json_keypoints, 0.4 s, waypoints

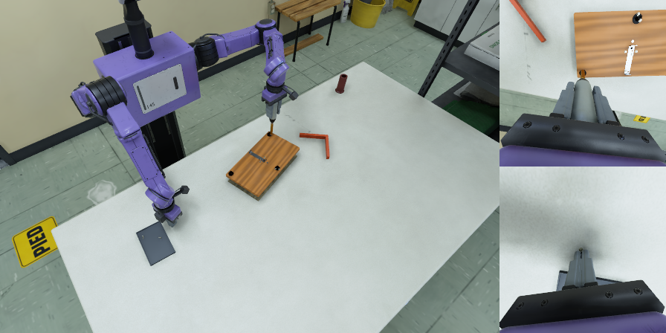R 482 -223 12, 0 -1 -100, 95 30 0, 1. L 403 342 191, 1 0 -100, 3 -100 0, 32. Base. Camera 1097 -345 1088, -47 38 -79, 63 78 0
{"right": {"points": [481.7, -222.4, 132.4, 471.8, -226.2, 12.4, 491.8, -219.9, 12.4]}, "left": {"points": [401.5, 342.0, 310.5, 404.1, 315.8, 190.6, 402.3, 367.6, 190.5]}, "base": [0.0, 0.0, 0.000]}

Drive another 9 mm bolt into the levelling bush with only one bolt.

{"right": {"points": [481.1, -223.1, 132.3, 471.8, -226.7, 12.3, 490.9, -220.7, 12.3]}, "left": {"points": [401.3, 341.8, 322.9, 403.4, 331.8, 203.0, 402.8, 351.8, 202.9]}, "base": [0.2, 0.0, 0.000]}
